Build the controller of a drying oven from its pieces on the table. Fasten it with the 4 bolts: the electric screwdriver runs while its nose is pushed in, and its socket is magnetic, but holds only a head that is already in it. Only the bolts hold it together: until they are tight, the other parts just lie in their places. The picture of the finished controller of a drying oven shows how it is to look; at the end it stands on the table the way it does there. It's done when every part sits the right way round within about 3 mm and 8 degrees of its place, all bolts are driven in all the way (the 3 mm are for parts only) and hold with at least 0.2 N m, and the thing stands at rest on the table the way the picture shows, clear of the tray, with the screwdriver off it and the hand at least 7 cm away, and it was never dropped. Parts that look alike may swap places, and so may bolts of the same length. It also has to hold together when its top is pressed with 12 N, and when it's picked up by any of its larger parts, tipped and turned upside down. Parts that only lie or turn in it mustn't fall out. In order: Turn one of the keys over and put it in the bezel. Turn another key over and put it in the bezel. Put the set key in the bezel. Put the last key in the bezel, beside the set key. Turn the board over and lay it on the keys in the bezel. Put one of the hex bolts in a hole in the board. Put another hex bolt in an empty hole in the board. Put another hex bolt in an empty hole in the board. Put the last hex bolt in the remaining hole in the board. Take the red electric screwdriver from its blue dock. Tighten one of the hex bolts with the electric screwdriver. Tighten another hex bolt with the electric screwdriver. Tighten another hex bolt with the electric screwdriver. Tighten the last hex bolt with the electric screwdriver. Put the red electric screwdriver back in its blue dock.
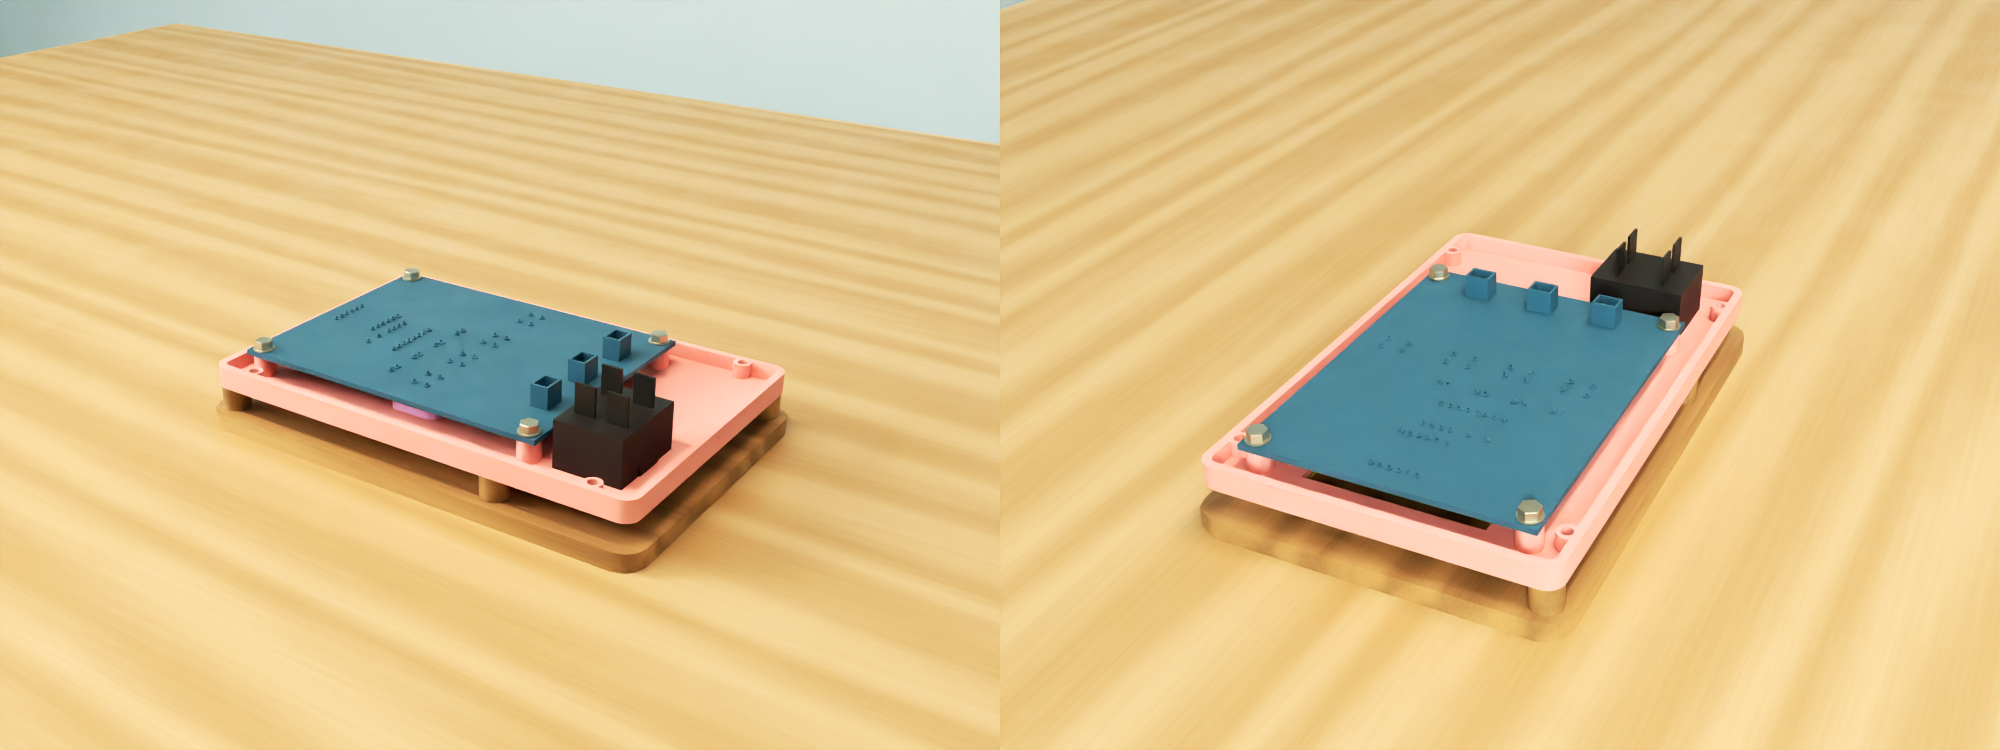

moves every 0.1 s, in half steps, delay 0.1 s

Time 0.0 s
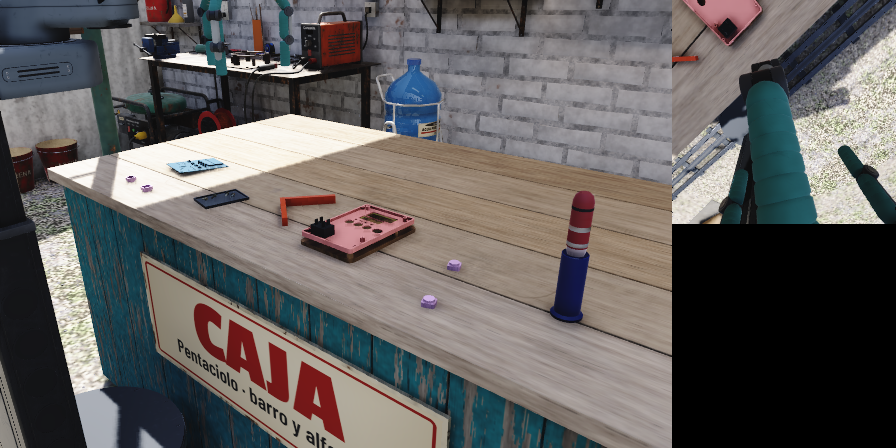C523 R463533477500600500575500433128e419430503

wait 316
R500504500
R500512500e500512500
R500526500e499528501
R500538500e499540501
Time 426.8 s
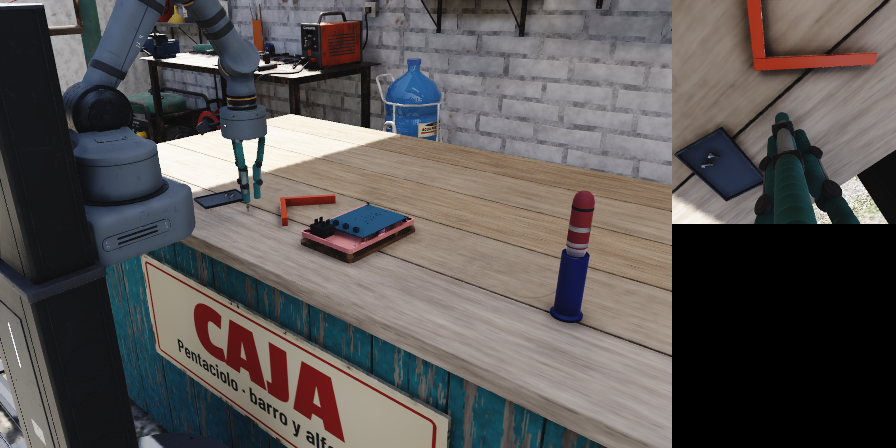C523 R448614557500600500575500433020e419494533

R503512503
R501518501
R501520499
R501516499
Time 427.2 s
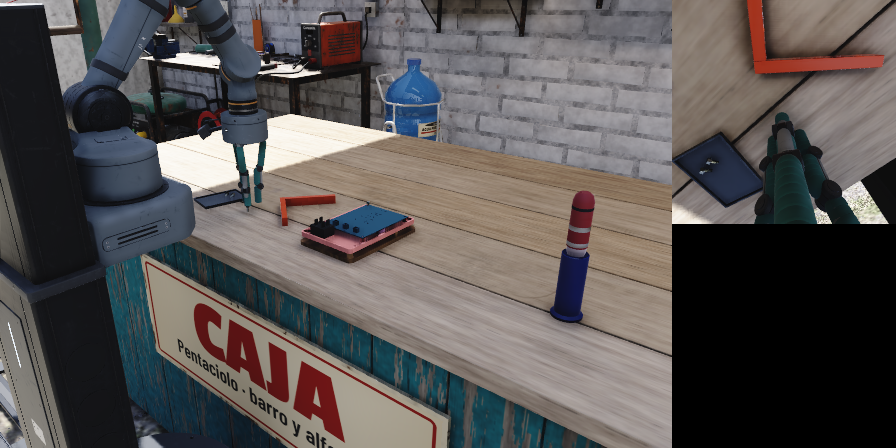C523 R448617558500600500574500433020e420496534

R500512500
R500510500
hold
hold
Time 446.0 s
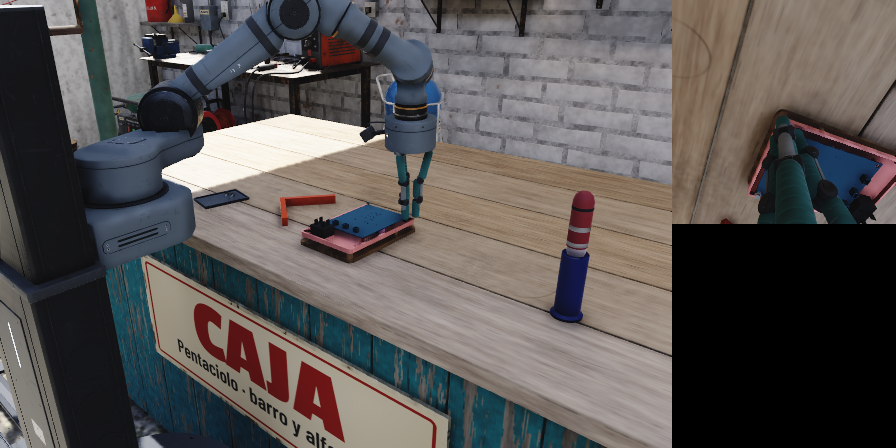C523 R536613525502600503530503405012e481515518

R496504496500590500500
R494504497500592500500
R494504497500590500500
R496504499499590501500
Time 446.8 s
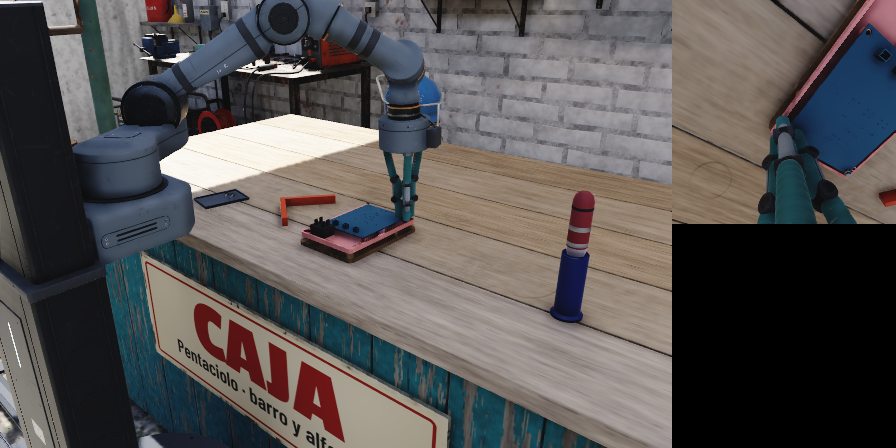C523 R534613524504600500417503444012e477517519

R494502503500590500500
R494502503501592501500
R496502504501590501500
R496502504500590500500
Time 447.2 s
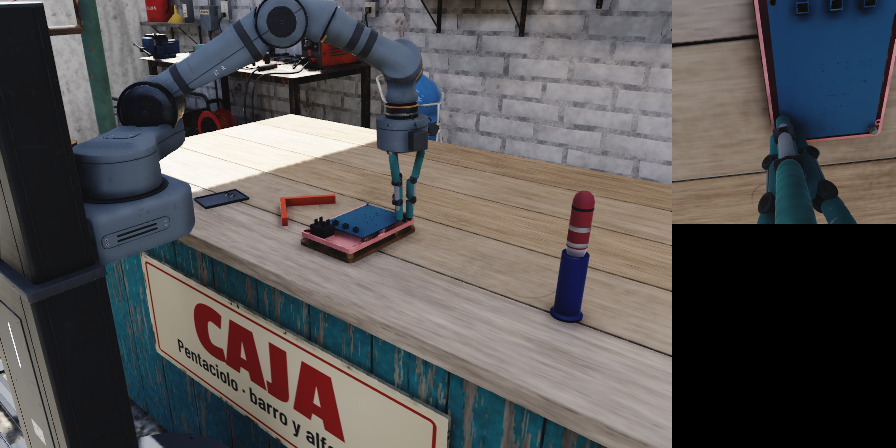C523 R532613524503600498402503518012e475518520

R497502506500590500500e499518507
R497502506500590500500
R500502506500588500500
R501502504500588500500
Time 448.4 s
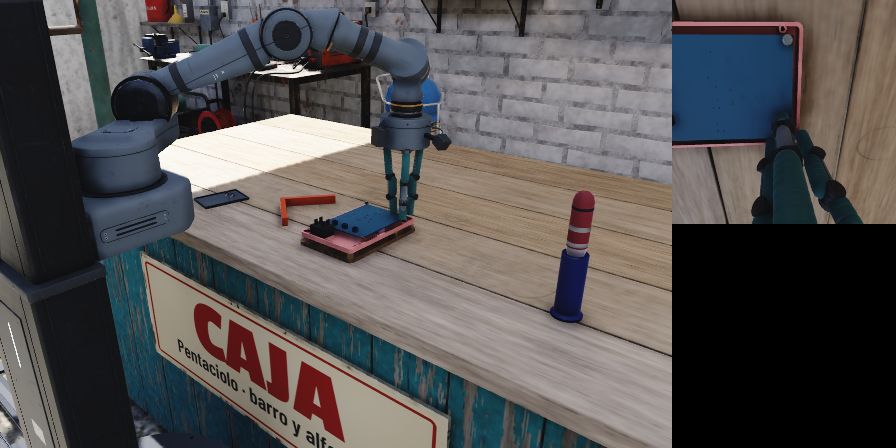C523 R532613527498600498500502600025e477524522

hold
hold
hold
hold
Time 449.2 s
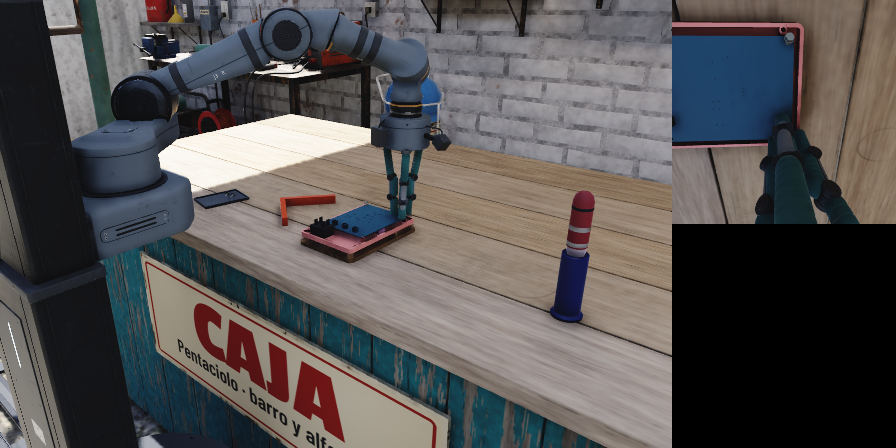C523 R532613527498600498500502600018e477524522

hold
hold
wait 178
R500498500
R500492500
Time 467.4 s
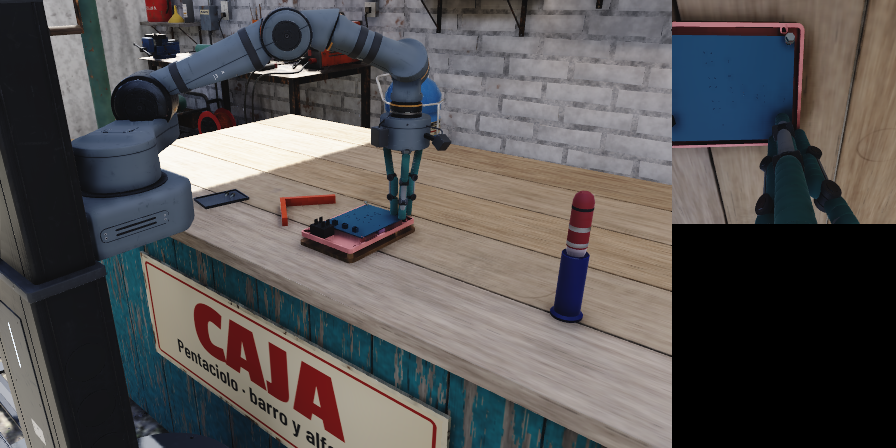C523 R532613527498600497500503600018e477524522

R497484503500498500500
R490476507500492500500
R477474514500480500503
R458480523500466500500
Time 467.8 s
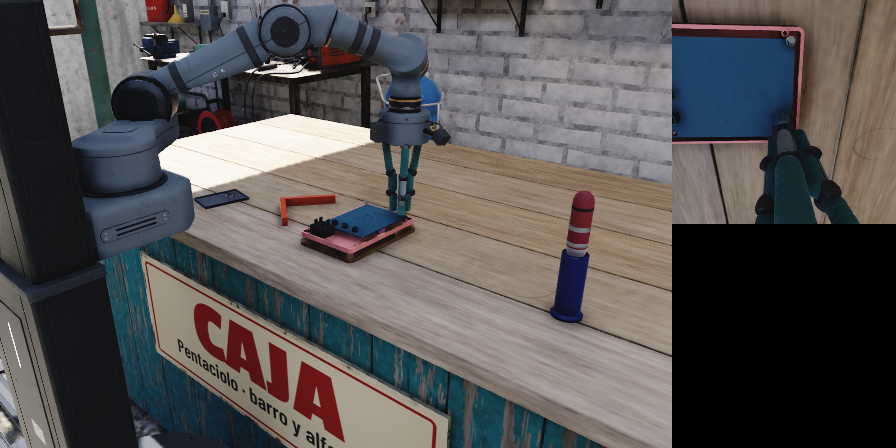C523 R531610528498600497497502600018e476522522

R441486531500452500496
R429492537500440503500
R421498542500434503500
R418502542501432501500
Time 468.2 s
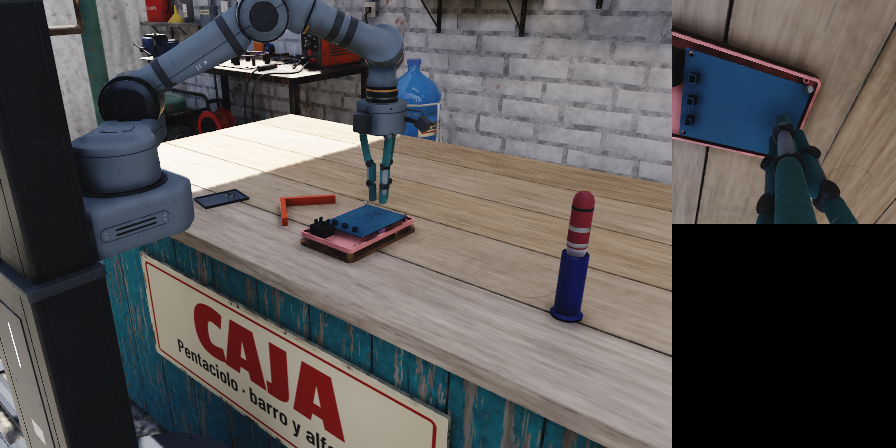C523 R519607534499600497463502593017e465515526

R415502545501432501500
R418502545500432503500
R422502547500432503500
R424498545503432503500
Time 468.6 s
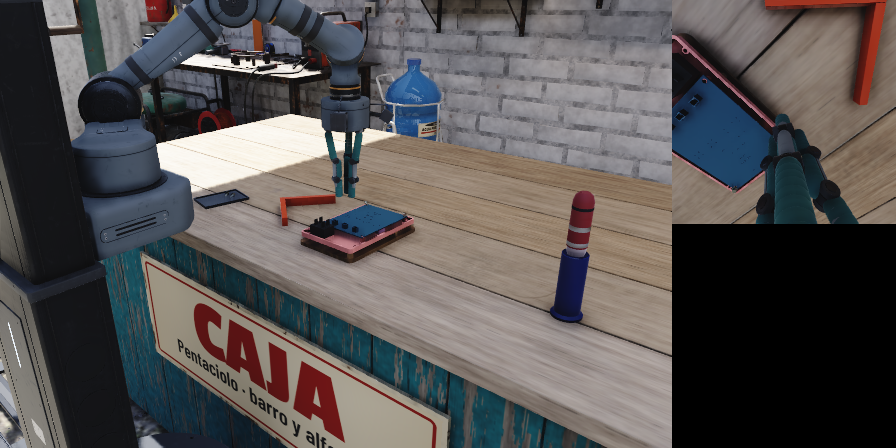C523 R501607544500600498421501562016e450509529

R419494547503432503500e442484513
R418494548500432503500
R415496548500432503500
R416496547501432501500
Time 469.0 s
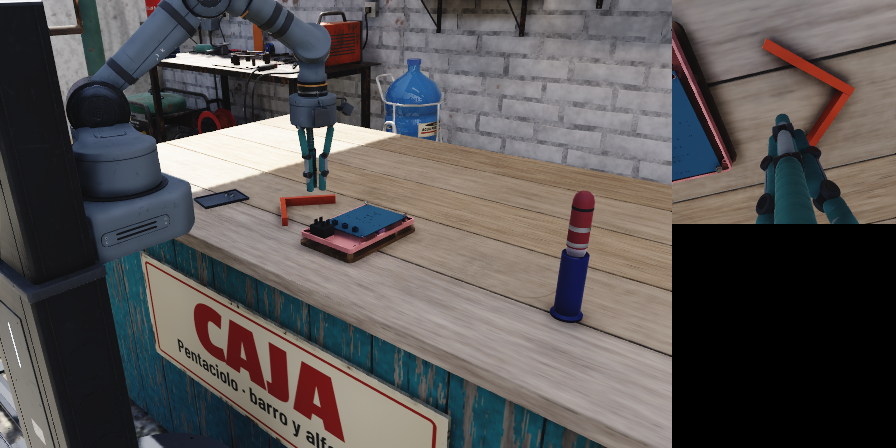C523 R484607554500600499401500514016e437505532

R414498544501434501500
R412502545501432501500
R415504545501432501500
R418502542501434501500
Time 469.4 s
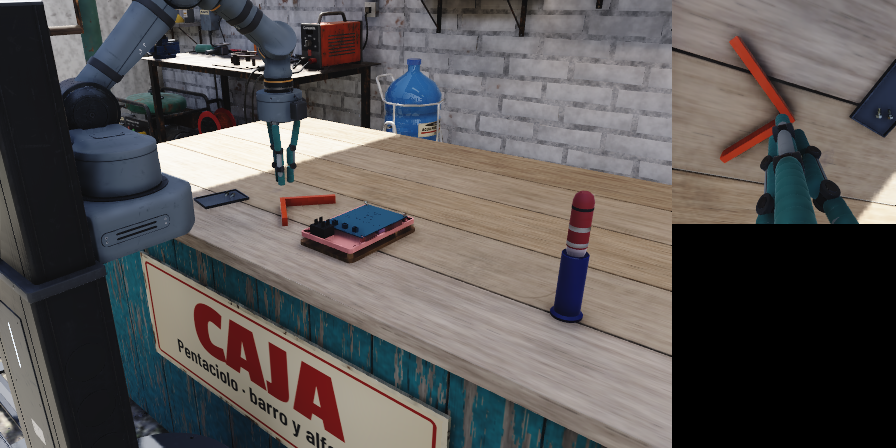C523 R467606563500600499405500469016e425501535

R419500541500432500500
R416498541500432500500
R416498538501434501500e450500507
R424502537501438501500
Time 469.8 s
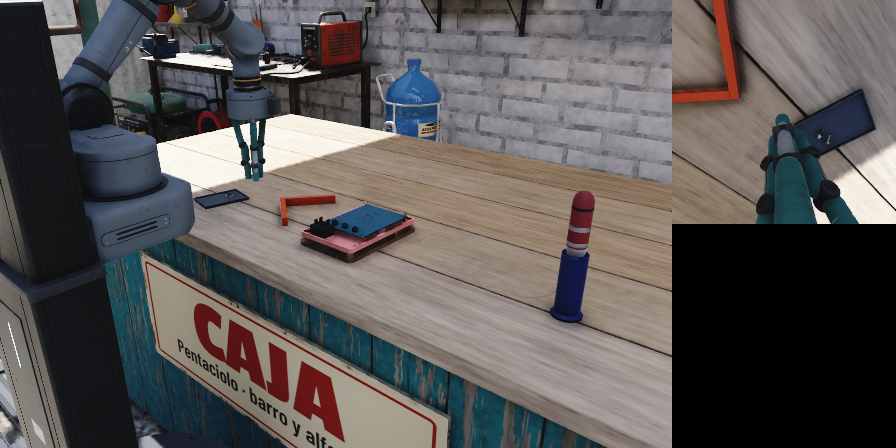C523 R447606573501600499438500421016e413499538

R435508531501446501500
R453516524501460501500
R470520515501474501500
R486520508500488500500
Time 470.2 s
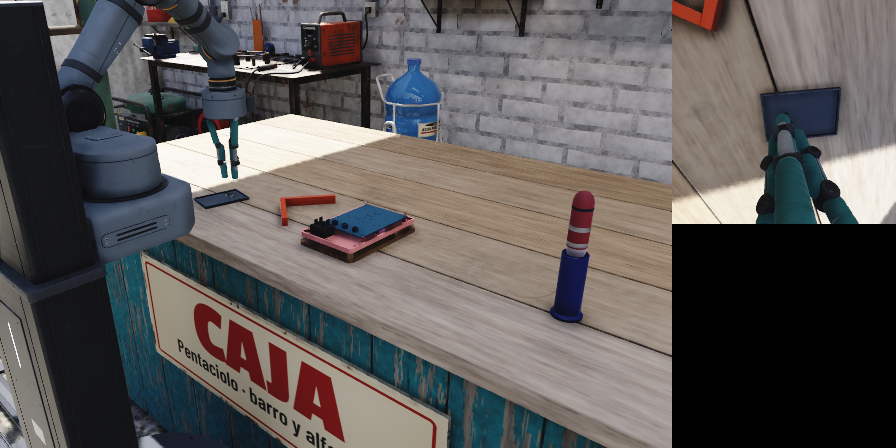C523 R433608580500600500474500403016e406500540

R496516504
hold
hold
hold
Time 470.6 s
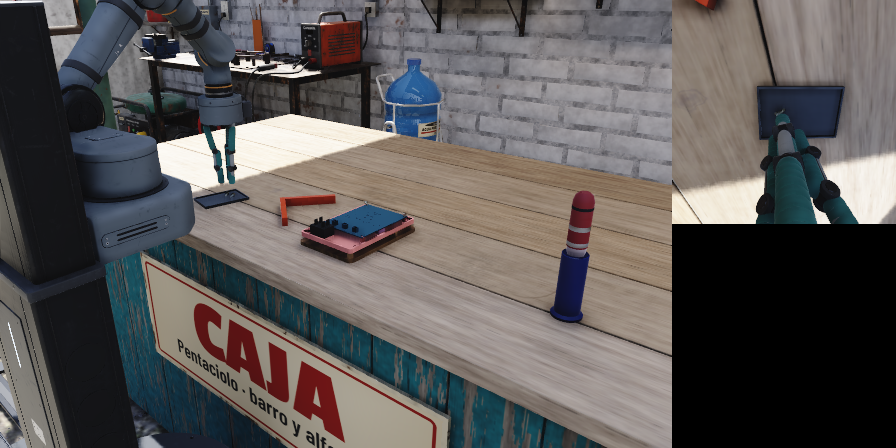C523 R431611582500600500480500402016e405502542

hold
hold
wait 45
R507506504
R517510509
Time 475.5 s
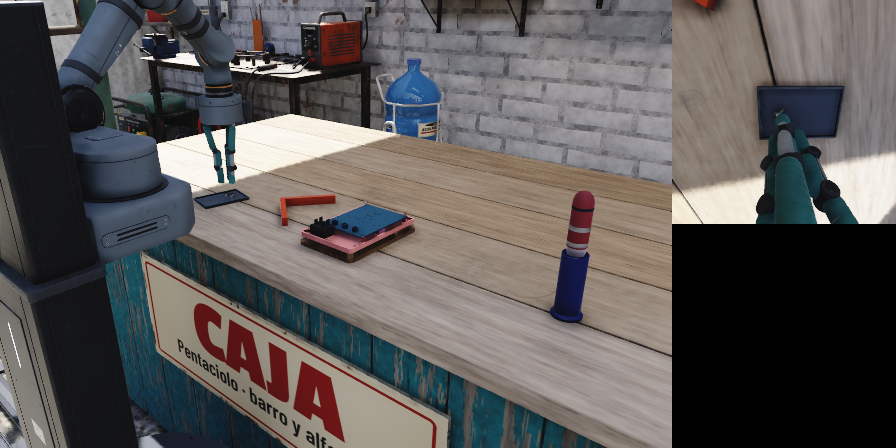C523 R431611581500600500479500402016e405502542

R528518514
R535522518
R531524514
R520524511
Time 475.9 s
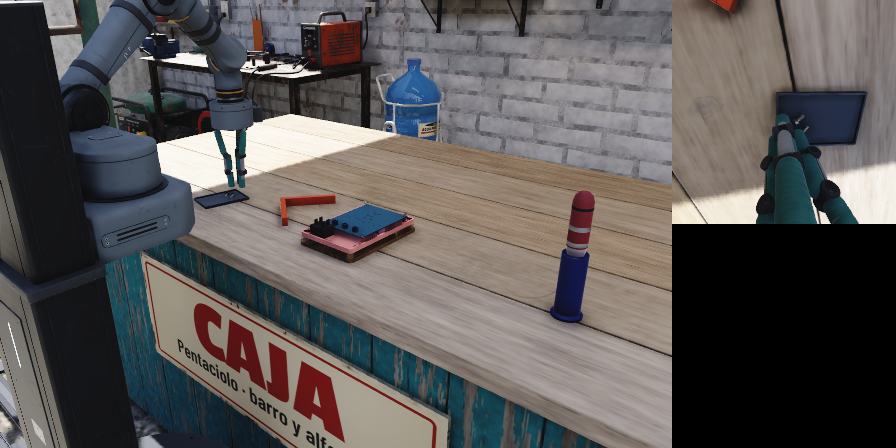C523 R437615585500600500479500402016e410505546

R508520506
R503514503
R499508499
R497504497
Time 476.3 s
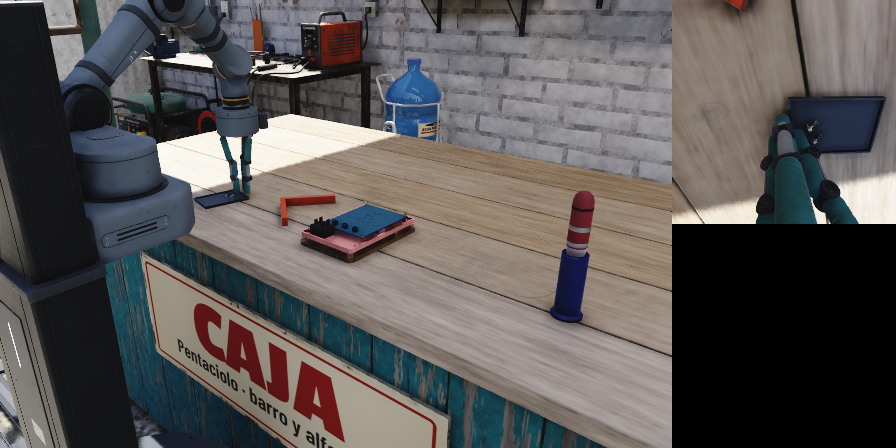C523 R439619586500600500479500402016e413508548

R494500492
R494500486
R492502483
R492502483
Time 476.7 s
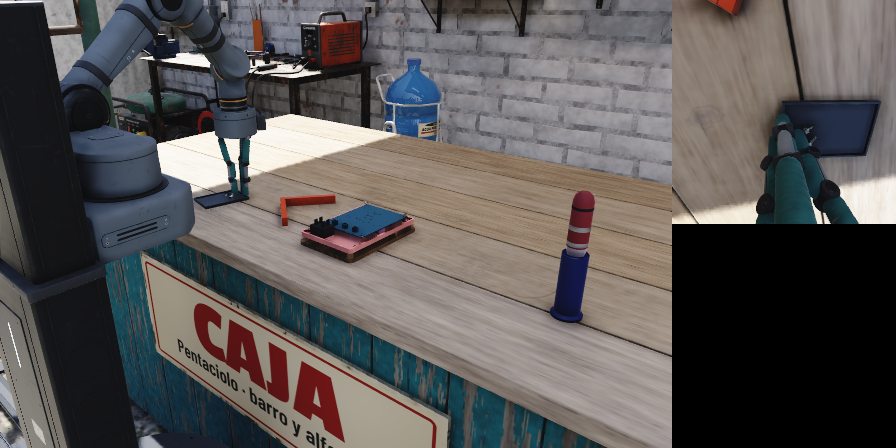C523 R438620584500600500479500402016e412508547

R493500487
R494498492
R497490497
R497482500
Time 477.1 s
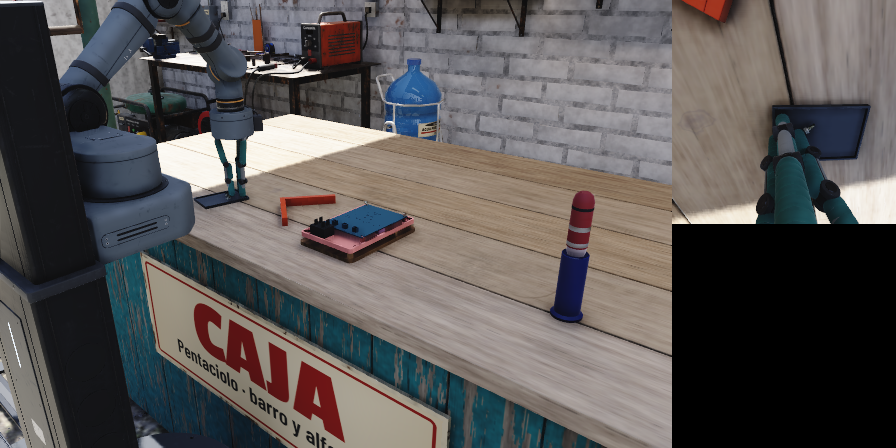C523 R437619581500600500479500402016e411506545

R487474501
R475470503
R472472503
R477480503
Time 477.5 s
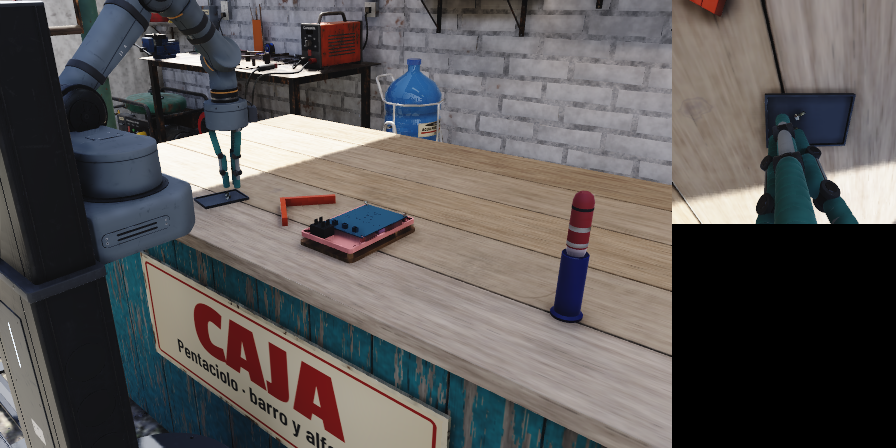C523 R434614582500600500479500402016e408503543

R489488503
hold
hold
hold
hold
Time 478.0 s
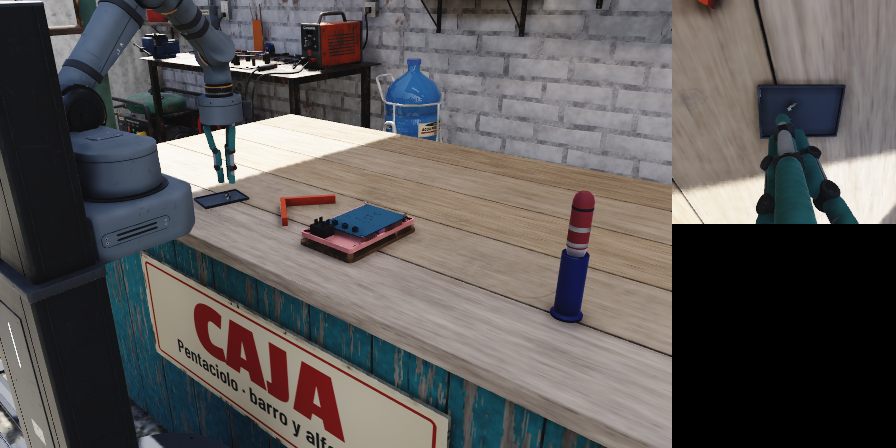C523 R431611582500600500479500402016e405502542

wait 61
R499508504
R497516508
R496524513
R494530517
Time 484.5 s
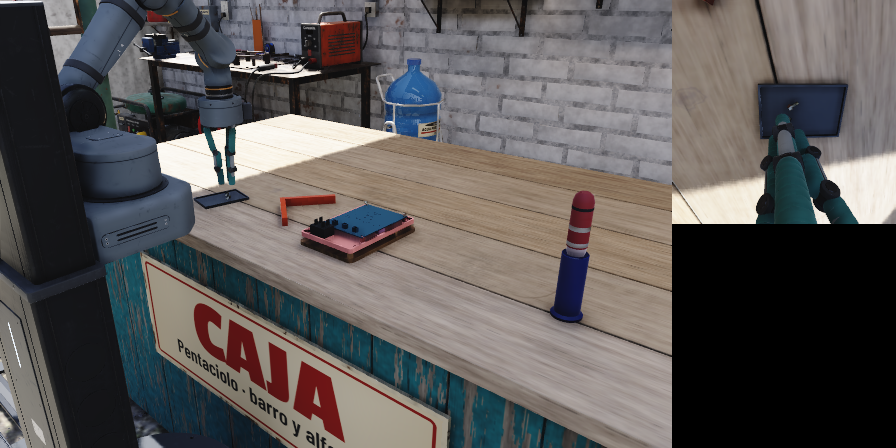C523 R430613583500600500479500402016e406503544

R494528514
R499522507
R500514503
R499508501
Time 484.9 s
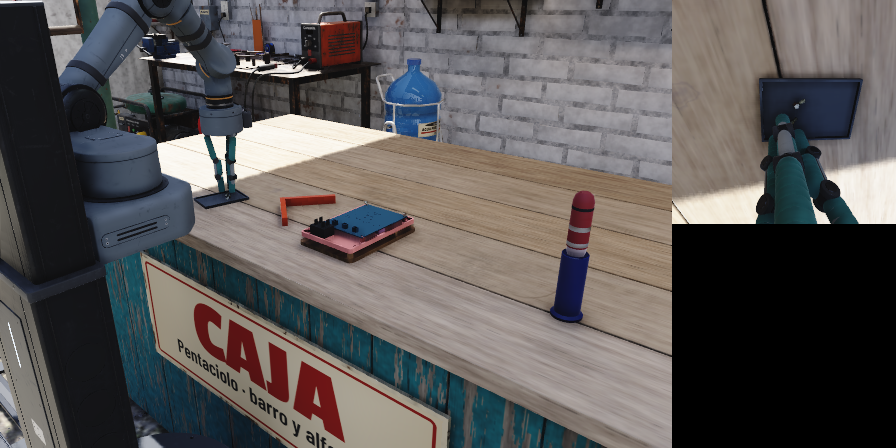C523 R430618586500600500479500402016e407506547

R499504501
hold
hold
R500502500499500501491
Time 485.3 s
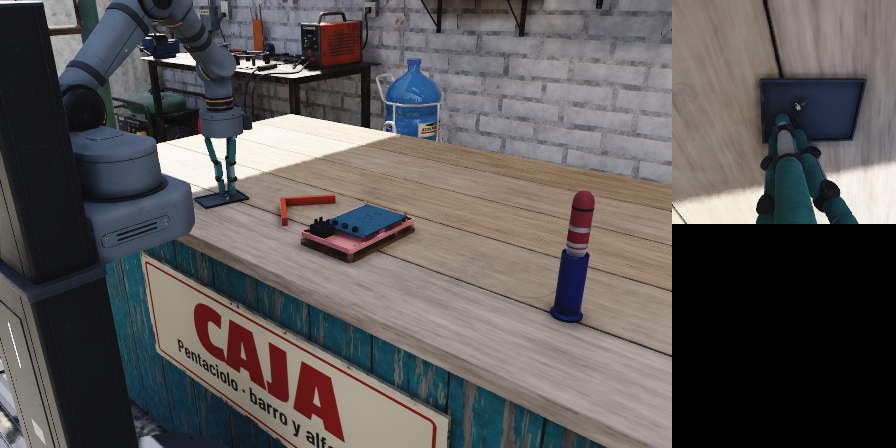C523 R430620586501600500479500402016e407507548

hold
hold
R499502499
hold
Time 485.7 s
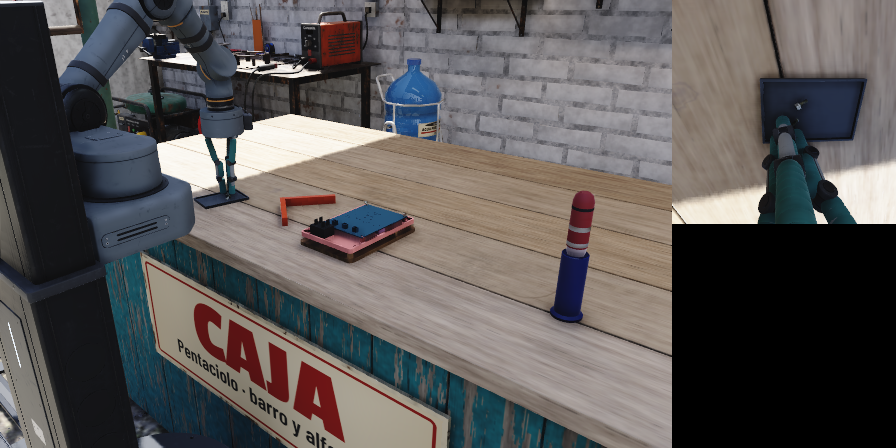C523 R430620586500600500479500402012e407507548

hold
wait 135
R500498500
R499494499
R503486500500498503500
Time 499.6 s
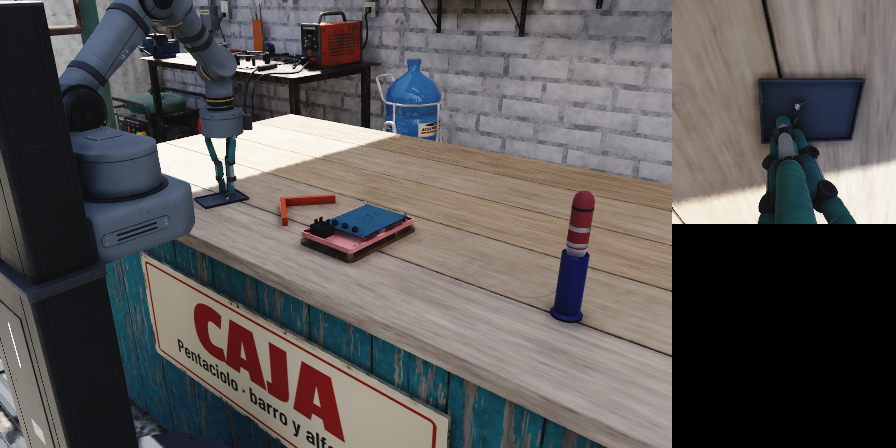C523 R429620586500600500479500402011e407507548

R508478503499494510500
R516478507496488521500
R524484510493480533500
R528490514494476542500
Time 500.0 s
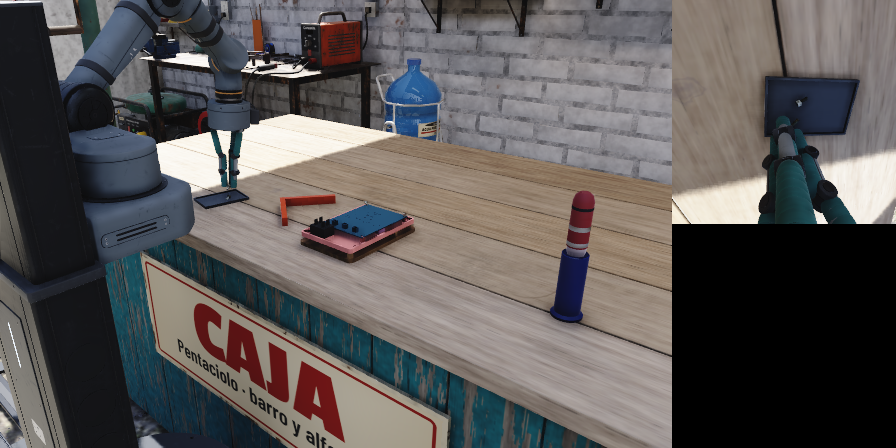C523 R432615586490599497486495401011e411506549

R532494516497472551500
R534496517503470554500
R537498517508470554500
R537498517514472551500
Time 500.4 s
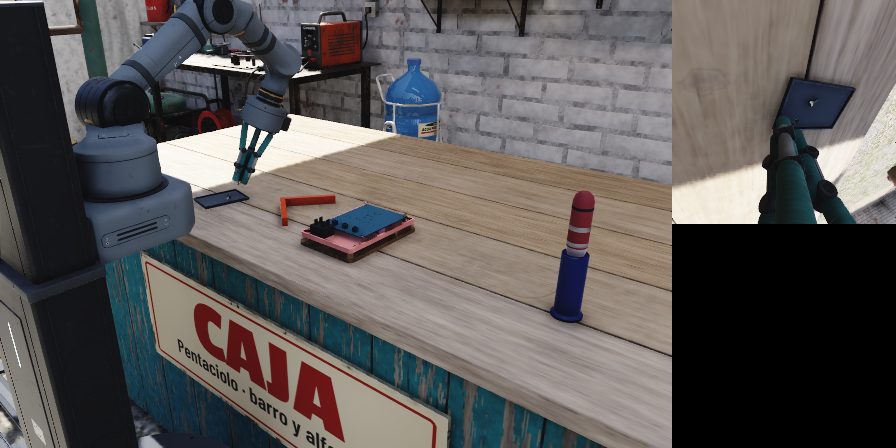C523 R439614590457590489511493401011e434515559

R538498516518474550500
R538498516527474547500
R537500514532478544500
R535500513537482540500
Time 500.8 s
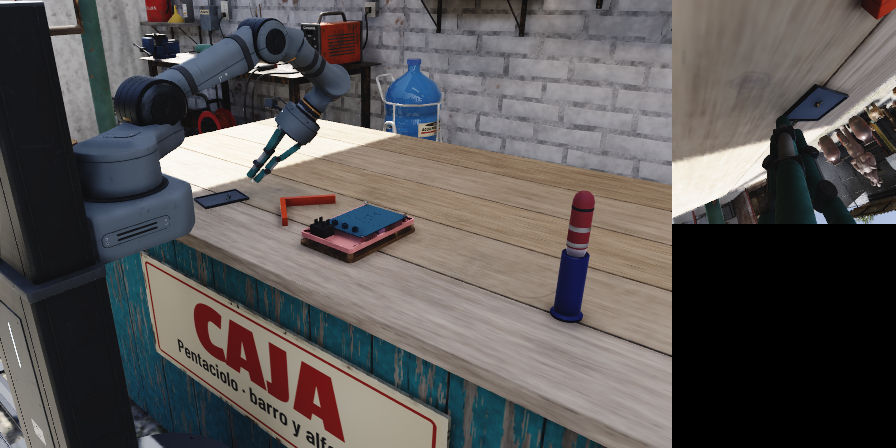C523 R447613593430571489530515406011e460530564

R535500513542484537500
R537500514548488531500
R538498513551490526500
R535496513555494521500
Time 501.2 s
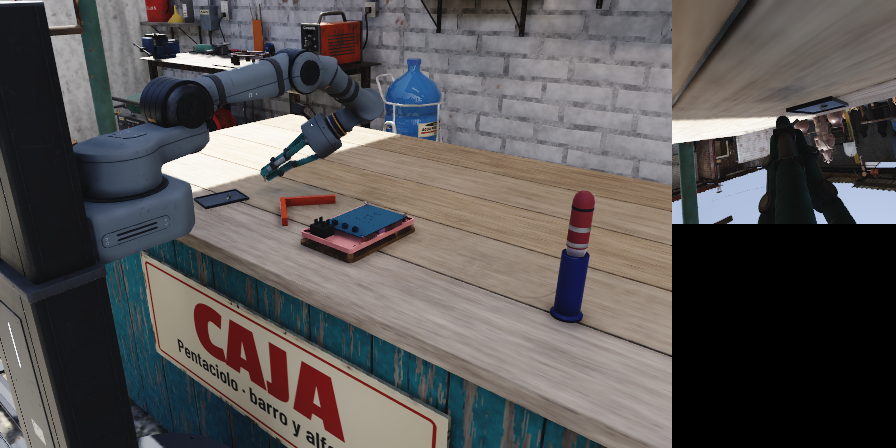C523 R454613596415553500532552421011e477546560

R533496513557498517500
R533496513557500511500
R534498511558502507500
R531500511555504504500
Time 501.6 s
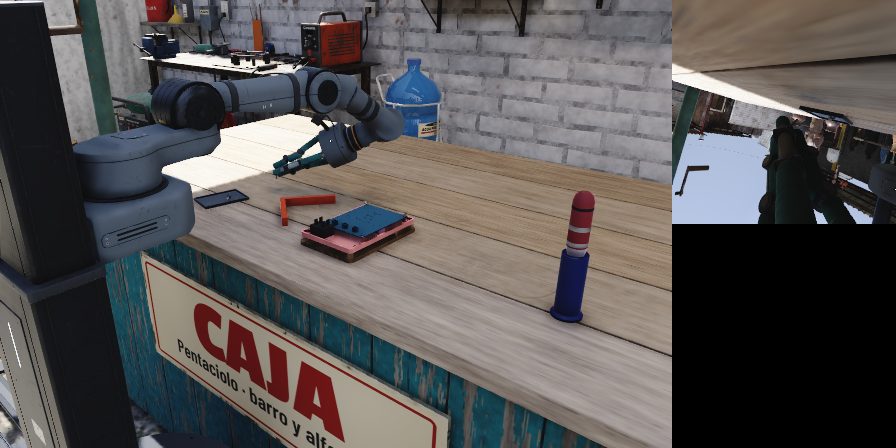C523 R462612599410539517527583451011e487555553

R527504510548506500500
R518512507537506497500e509522483
R511520506524504499500
R503526506514502500500
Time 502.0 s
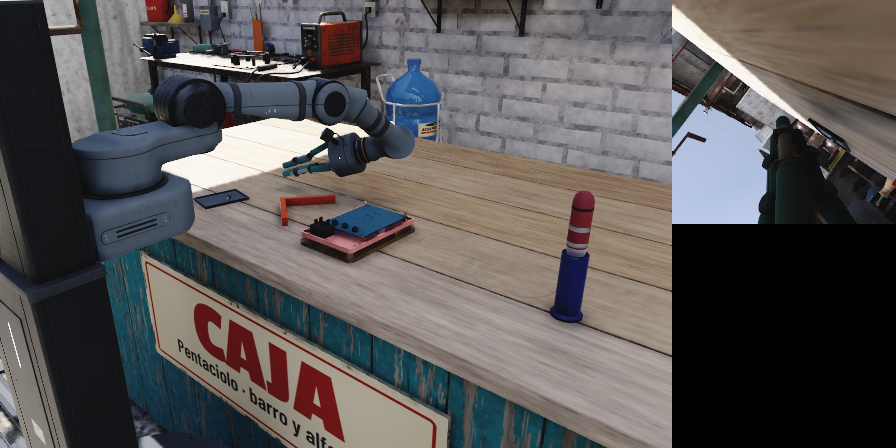C523 R467613601410530532525595480011e492560548

R501526504
R500518503
R500512500
hold
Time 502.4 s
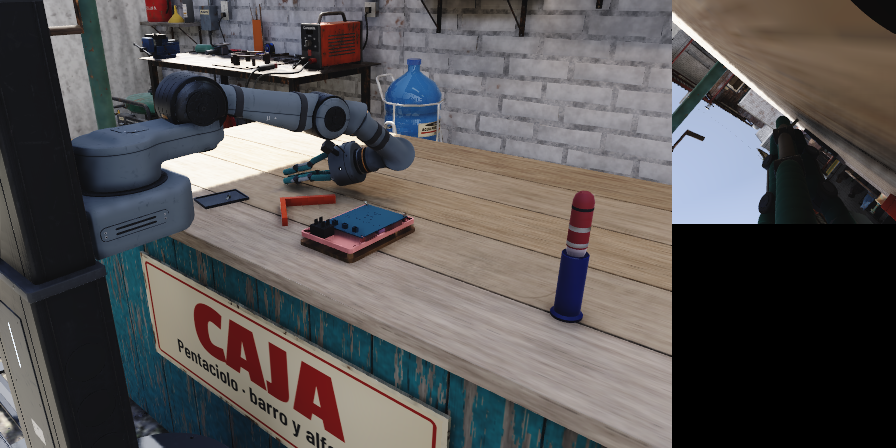C523 R467618601410529534525596484011e492567546

R501502499
R500502500500500500514
R500502500500500500508
hold
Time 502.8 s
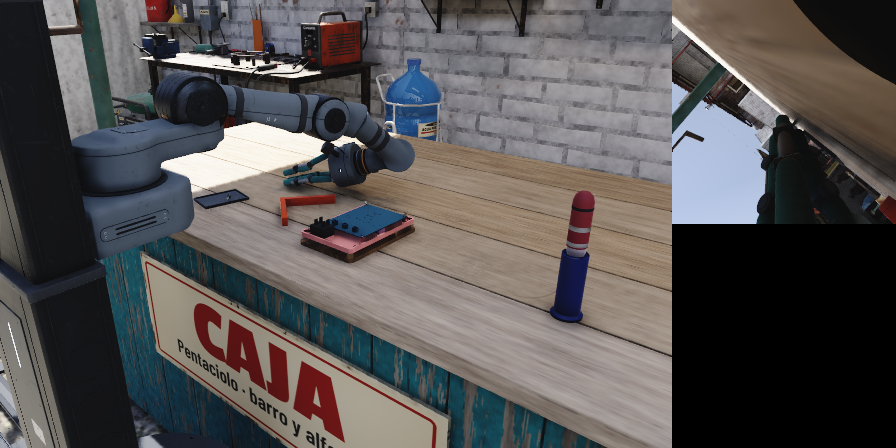C523 R467619601410529534525595484019e492568546

hold
hold
hold
hold
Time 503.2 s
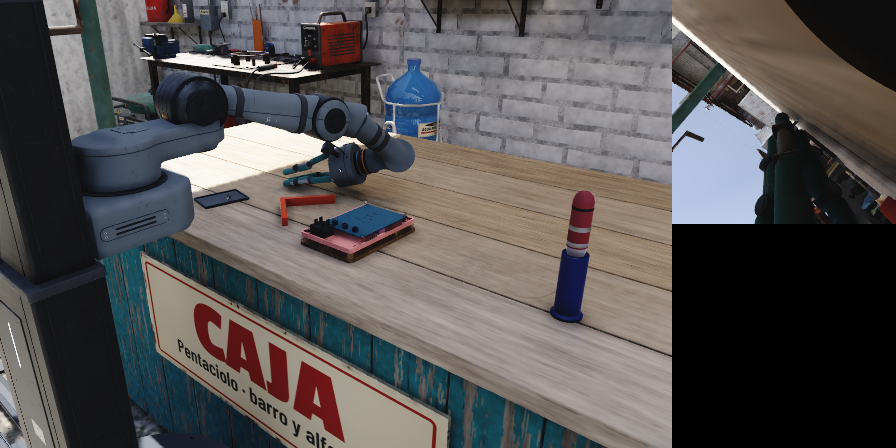C523 R467619601410529534525595484019e492568546

hold
hold
hold
hold
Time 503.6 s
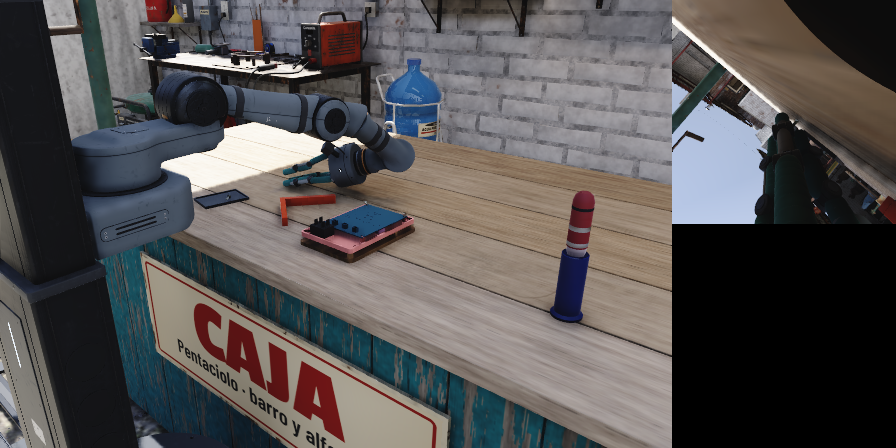C523 R467619601410529534525595484019e492568546

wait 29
R503498497
R506494494
R510488496
R514484497500500497500
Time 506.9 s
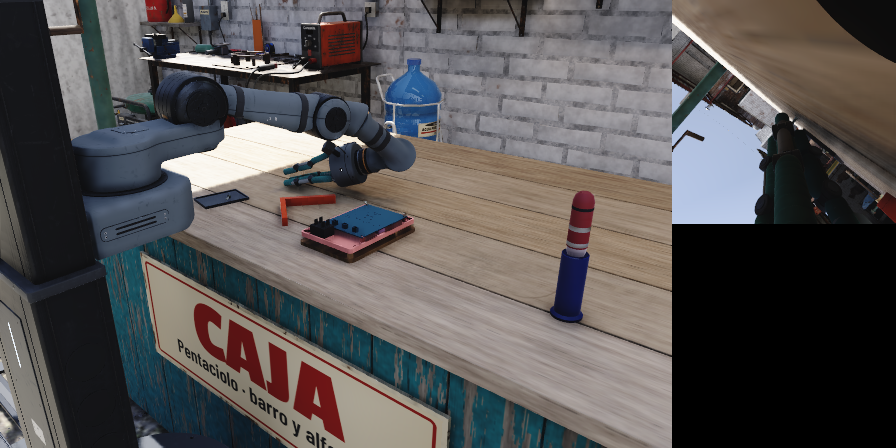C523 R468618600410529534525595484019e492567546

R516480496496500493500
R513478496492502489500
R504482499486502477500
R497486503480502469500
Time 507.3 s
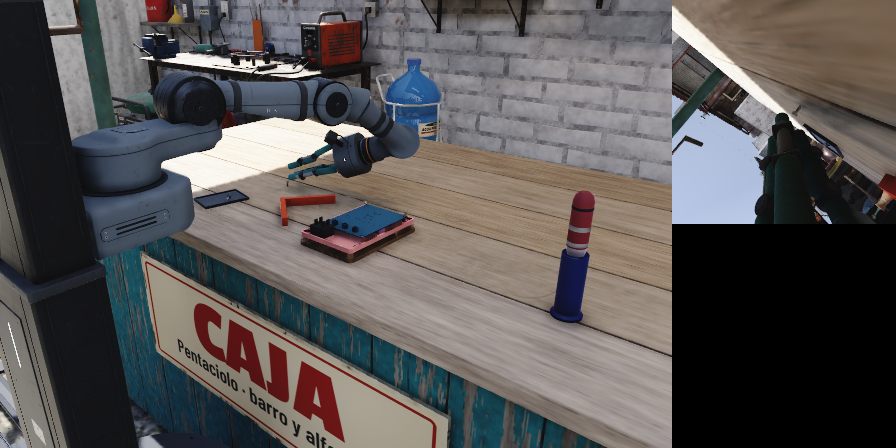C523 R471614600413537534531593479019e493560546

R493490504476504462500
R494494503472506458500
R494496503472506455500
R494498503470506453500
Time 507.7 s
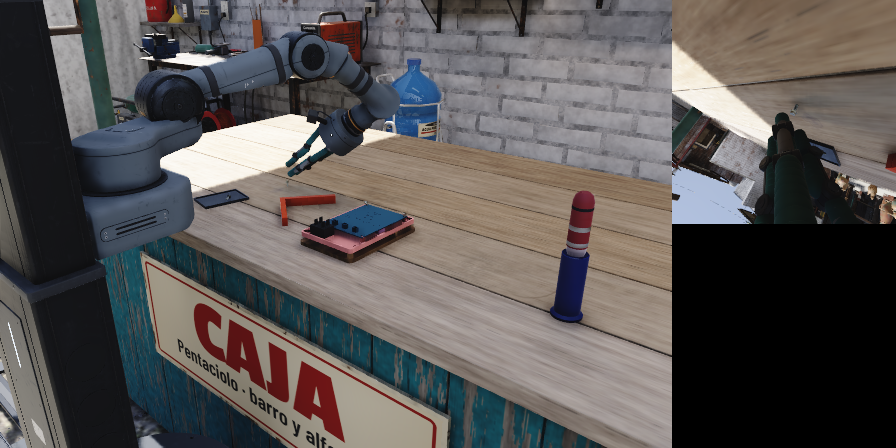C523 R470612600427562529551578464019e482537551

R494498503473508453500e401432520
R494496506473510453500
R492496506475510455500
R493500504476510453500
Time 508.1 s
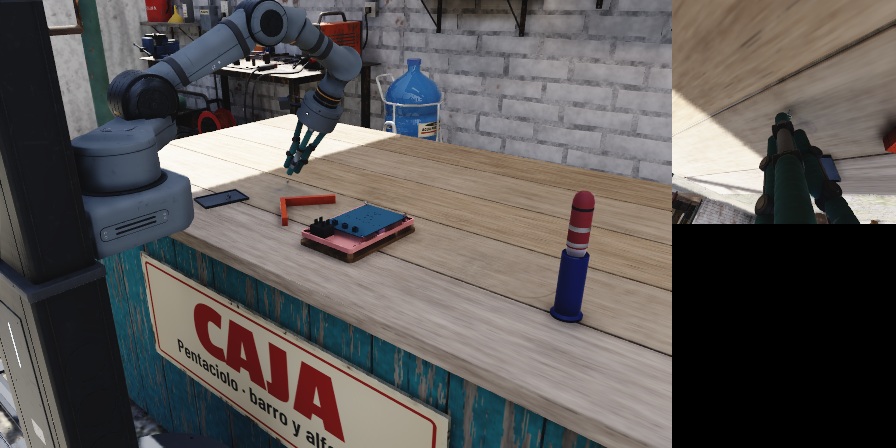C523 R469611601459590516572543445019e461521555

R494502503479510453500
R493504504480508458500
R496508504483508466500
R496514504489506475500
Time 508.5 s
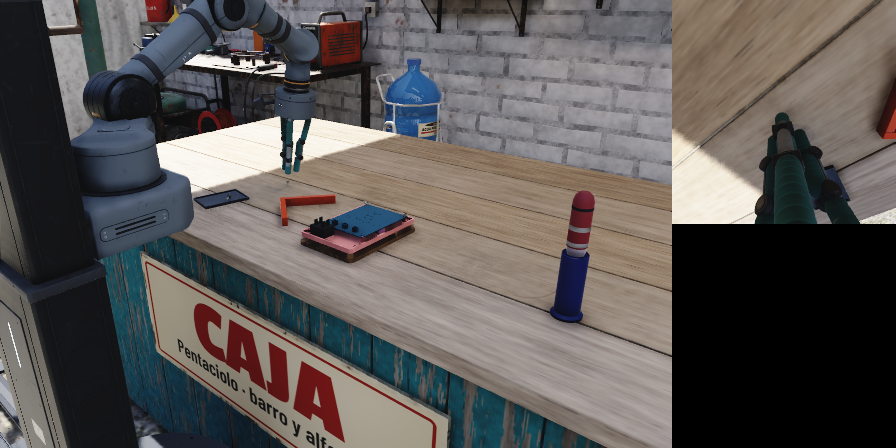C523 R467612602490599504576510435019e441513558

R497514503493502484500
R497510500
R500506500499500499500
R501502499
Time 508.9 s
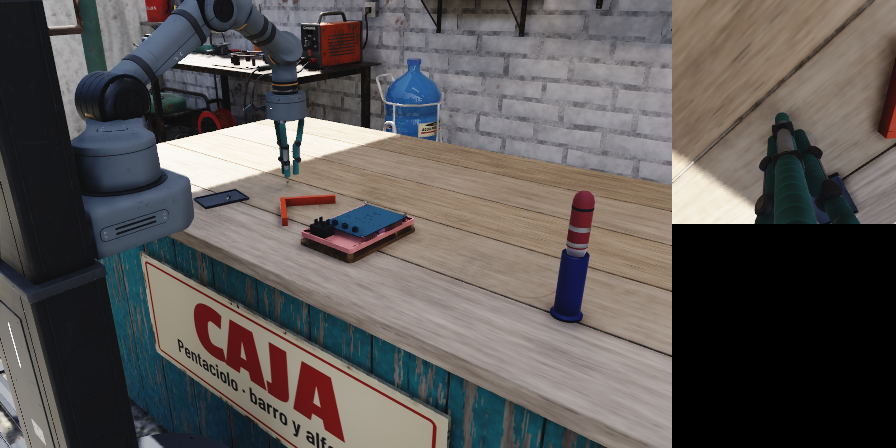C523 R467614602500600500575500434019e434514561

hold
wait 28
R500502500
R500504500
R500510500
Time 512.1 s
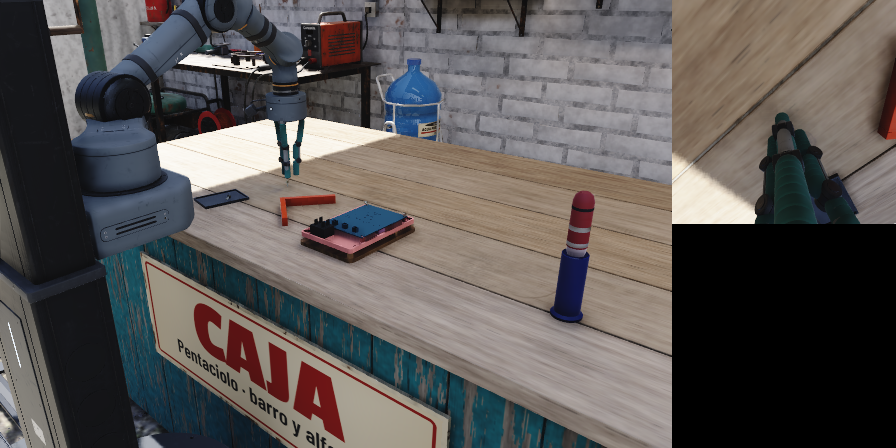C523 R467614602500600500575500434019e434514561

R500516497
R501518499
R501516501
R500512503
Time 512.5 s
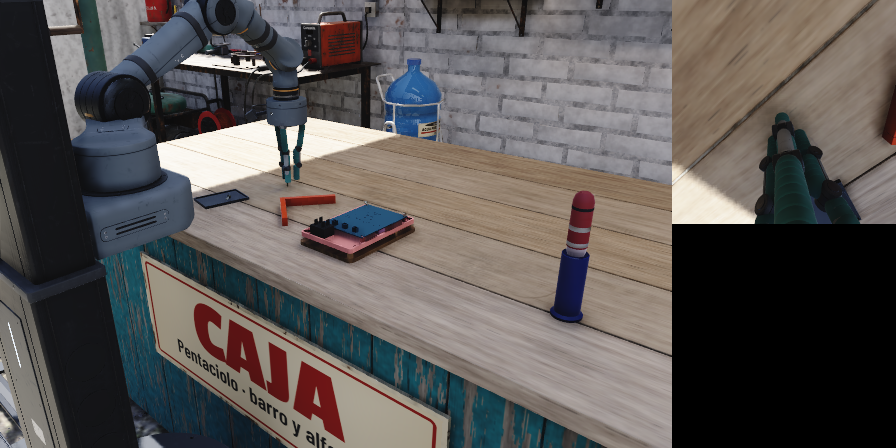C523 R467618602500600500575500434019e435515561

R499508501
R500504500
hold
hold
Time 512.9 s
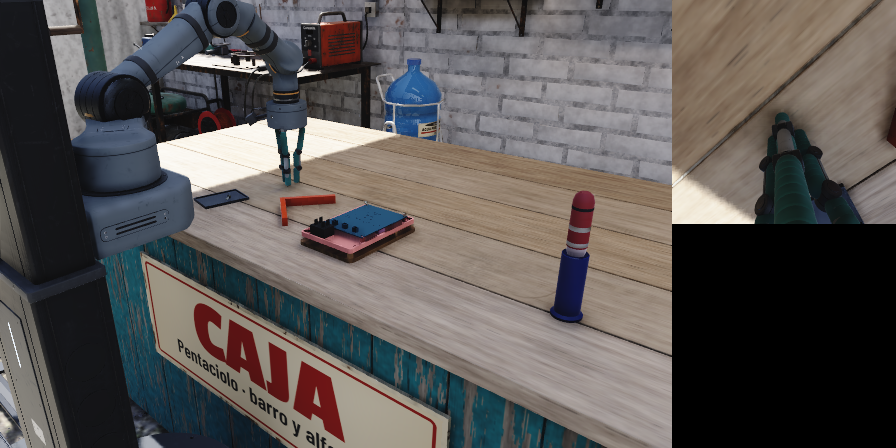C523 R467619602500600499575500434019e435517562

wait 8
R500500500500500500488
hold
hold
hold
hold
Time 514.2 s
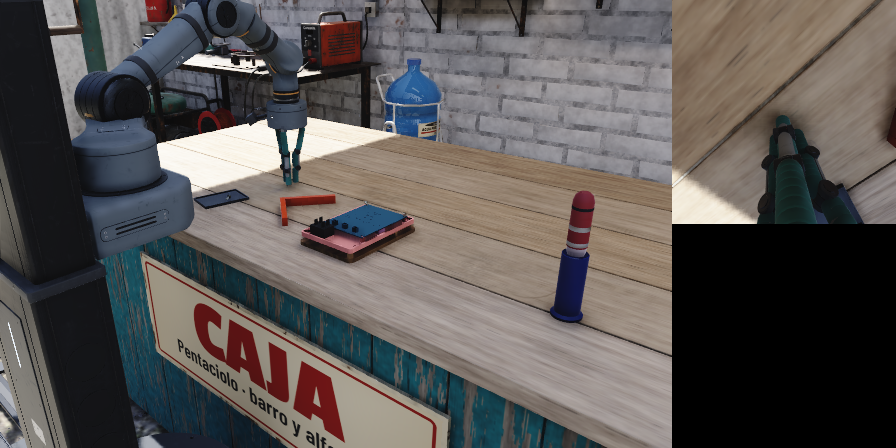C523 R467619602500600500575500434013e435517562

hold
hold
hold
hold
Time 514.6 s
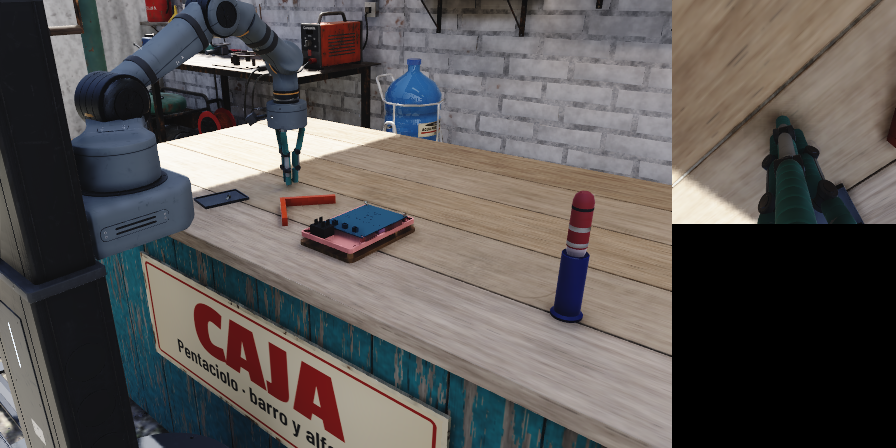C523 R467619602500600500575500434012e435517562

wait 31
R500494500
R500488500
R504480490500502500500
R509474477500504500500
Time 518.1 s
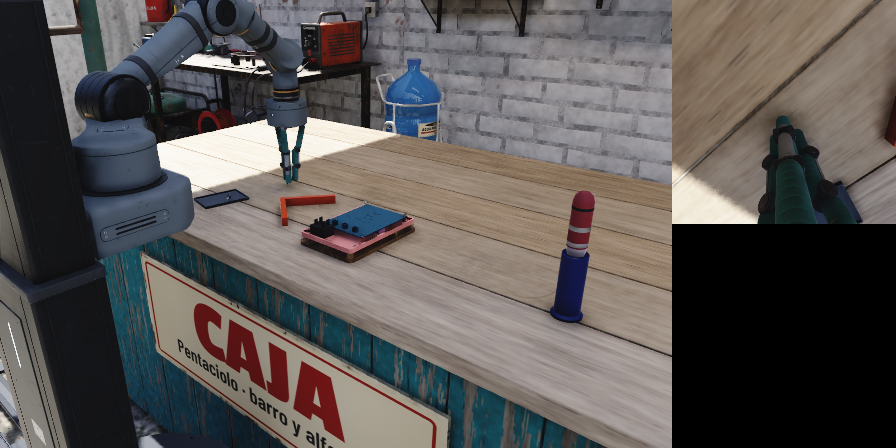C523 R467618602500600500575500434012e435516562

R516476456500506500500
R521480439500508500500
R531486424499512501500e509478455
R537492412499514501500
